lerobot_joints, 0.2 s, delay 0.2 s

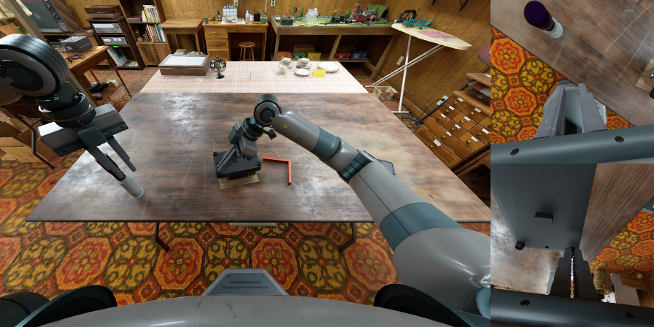R joints 60 19 -58 111 -98 86 159, 500 85 901, -13 56 -82, -98 -21 1, 5. L joints 110 68 -92 135 -73 96 -68, 407 331 1008, 0 0 -100, 70 -71 0, 22. Torso joints 644. Base. Head 0 50. Camera 132 1 1365, 64 0 -77, 0 -100 0
{"right_j1.pos": 60.1, "right_j2.pos": 18.9, "right_j3.pos": -57.8, "right_j4.pos": 110.7, "right_j5.pos": -98.2, "right_j6.pos": 85.7, "right_j7.pos": 158.9, "right_grip.pos": 4, "left_j1.pos": 110.1, "left_j2.pos": 68.3, "left_j3.pos": -92.3, "left_j4.pos": 135.3, "left_j5.pos": -73.3, "left_j6.pos": 96.3, "left_j7.pos": -67.6, "left_grip.pos": 17, "t1.pos": 643.9, "forward.pos": 0.0, "left.pos": 0.0, "turn_left.pos": 0.0, "pan.pos": -0.1, "tilt.pos": 49.9}

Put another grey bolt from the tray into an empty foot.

{"right_j1.pos": 60.3, "right_j2.pos": 18.5, "right_j3.pos": -57.8, "right_j4.pos": 110.4, "right_j5.pos": -98.3, "right_j6.pos": 85.8, "right_j7.pos": 158.9, "right_grip.pos": 0, "left_j1.pos": 110.1, "left_j2.pos": 68.3, "left_j3.pos": -92.3, "left_j4.pos": 135.3, "left_j5.pos": -73.3, "left_j6.pos": 96.3, "left_j7.pos": -67.6, "left_grip.pos": 17, "t1.pos": 644.0, "forward.pos": 0.0, "left.pos": 0.2, "turn_left.pos": 0.0, "pan.pos": 0.0, "tilt.pos": 50.0}
